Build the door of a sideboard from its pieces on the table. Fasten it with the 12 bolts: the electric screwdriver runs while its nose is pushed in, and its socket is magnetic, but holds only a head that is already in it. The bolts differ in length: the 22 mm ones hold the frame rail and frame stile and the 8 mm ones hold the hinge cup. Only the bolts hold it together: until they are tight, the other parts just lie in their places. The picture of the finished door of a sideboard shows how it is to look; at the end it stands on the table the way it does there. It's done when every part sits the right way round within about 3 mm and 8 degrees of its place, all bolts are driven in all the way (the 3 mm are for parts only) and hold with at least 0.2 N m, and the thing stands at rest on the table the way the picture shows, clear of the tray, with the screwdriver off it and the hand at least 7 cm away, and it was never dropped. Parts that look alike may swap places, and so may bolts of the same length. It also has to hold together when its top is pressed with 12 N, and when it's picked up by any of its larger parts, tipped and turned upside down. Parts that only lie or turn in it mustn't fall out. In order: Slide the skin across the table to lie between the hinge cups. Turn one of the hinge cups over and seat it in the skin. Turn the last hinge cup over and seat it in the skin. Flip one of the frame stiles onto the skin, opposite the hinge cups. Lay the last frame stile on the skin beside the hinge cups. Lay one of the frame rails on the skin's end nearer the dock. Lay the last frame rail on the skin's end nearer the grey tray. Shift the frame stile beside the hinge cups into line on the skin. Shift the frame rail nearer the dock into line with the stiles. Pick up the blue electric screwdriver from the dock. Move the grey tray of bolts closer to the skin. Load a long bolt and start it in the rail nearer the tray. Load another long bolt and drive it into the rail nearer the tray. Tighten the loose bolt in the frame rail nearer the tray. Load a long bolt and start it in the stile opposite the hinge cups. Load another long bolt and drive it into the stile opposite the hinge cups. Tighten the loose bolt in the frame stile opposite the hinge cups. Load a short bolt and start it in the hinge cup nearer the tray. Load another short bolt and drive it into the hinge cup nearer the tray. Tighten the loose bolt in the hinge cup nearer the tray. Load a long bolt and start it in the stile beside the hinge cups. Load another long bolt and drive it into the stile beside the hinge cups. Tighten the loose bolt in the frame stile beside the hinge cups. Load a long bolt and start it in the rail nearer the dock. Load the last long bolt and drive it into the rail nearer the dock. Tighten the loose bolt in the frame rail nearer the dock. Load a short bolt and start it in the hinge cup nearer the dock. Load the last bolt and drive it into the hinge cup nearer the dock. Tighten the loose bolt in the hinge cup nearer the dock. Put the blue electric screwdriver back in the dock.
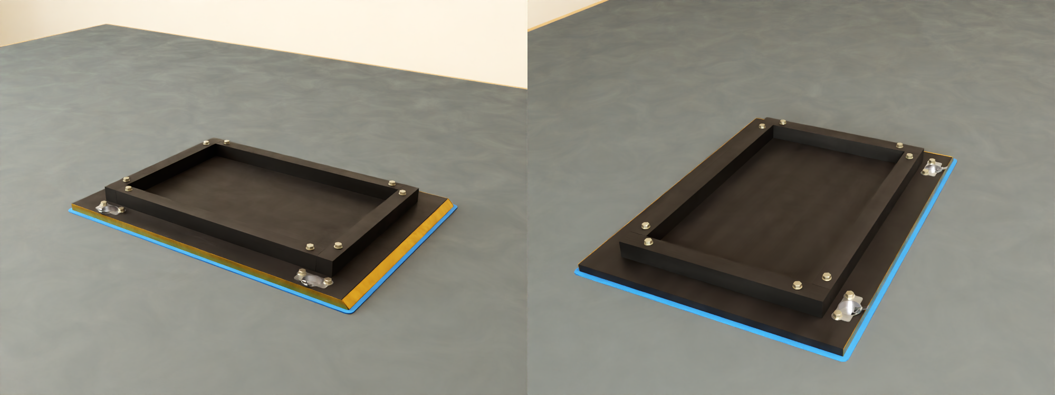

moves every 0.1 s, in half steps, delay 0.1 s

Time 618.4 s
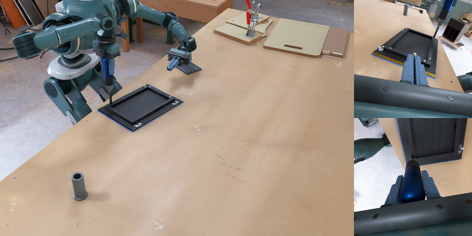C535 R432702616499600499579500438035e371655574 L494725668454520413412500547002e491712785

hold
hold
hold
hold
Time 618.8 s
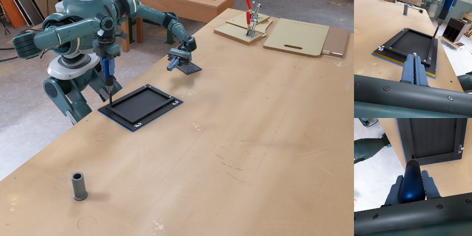C535 R432702616499600499579500438035e371655574 L494725668454520413412500547002e491712785

hold
hold
hold
hold
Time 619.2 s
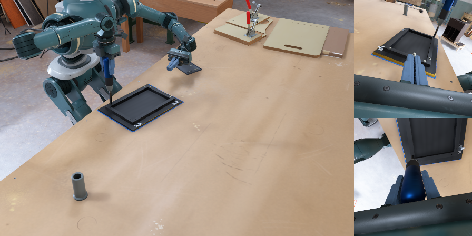C535 R432703616499600499579500438035e371655574 L494725668454520413412500547002e491712785

hold
hold
hold
hold
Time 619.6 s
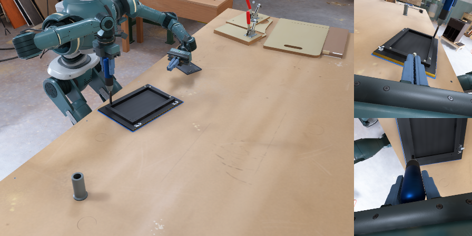C535 R432703616499600499579500438035e371655574 L494725668454520413412500547002e491712785

R500508500
hold
hold
hold
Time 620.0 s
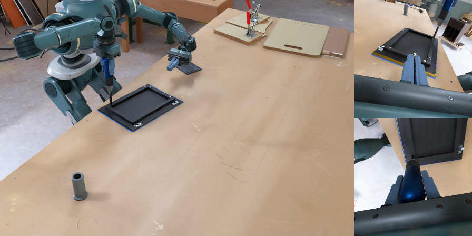C535 R432703616499600499579500438035e372655574 L494725668454520413412500547002e491712785

hold
hold
hold
R500506498
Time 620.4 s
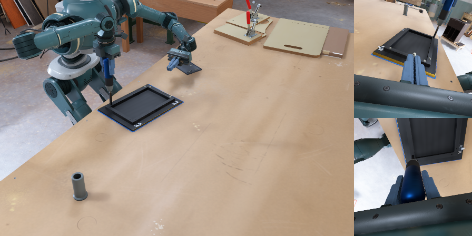C535 R432703616499600499579500438035e372655574 L494725668454520413412500547002e491712785

hold
hold
R500508500
hold
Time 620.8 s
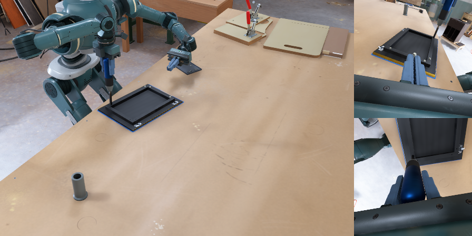C535 R432703616499600499579501438035e371655574 L494725668454520413412500547002e491712785

hold
hold
hold
hold
